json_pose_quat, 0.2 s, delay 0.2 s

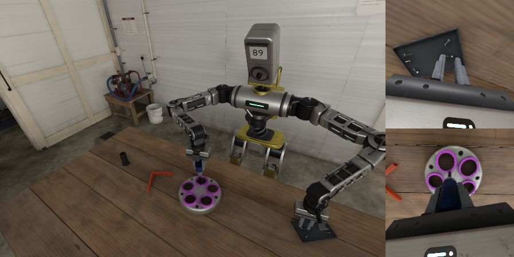R 442 -155 174, 0 0 -100, -25 97 0, 34. L 398 340 34, 0 0 -100, 19 -98 0, 20. Base. Camera 1021 246 854, -68 -50 -54, -55 83 -7
{"right": {"position": [0.442, -0.155, 0.174], "rotation": [0.001, -0.125, 0.992, 0.000], "gripper": 0.034}, "left": {"position": [0.398, 0.340, 0.034], "rotation": [0.000, -0.996, -0.094, -0.001], "gripper": 0.020}, "base": [0.000, 0.000, 0.000]}

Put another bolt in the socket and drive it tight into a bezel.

{"right": {"gripper": 0.023}, "left": {"position": [0.397, 0.341, 0.041], "rotation": [0.000, -0.929, -0.370, -0.002], "gripper": 0.018}}
